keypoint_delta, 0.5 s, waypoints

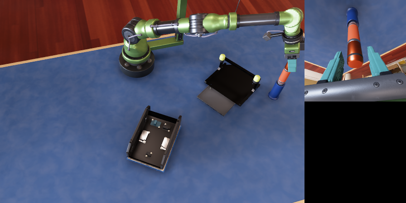R 549 867 787, 34 94 -11, 29 0 96, 52. Camera 1086, 0 82 57, 100 0 0

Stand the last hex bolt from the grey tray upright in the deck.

R485469504500500500500500500
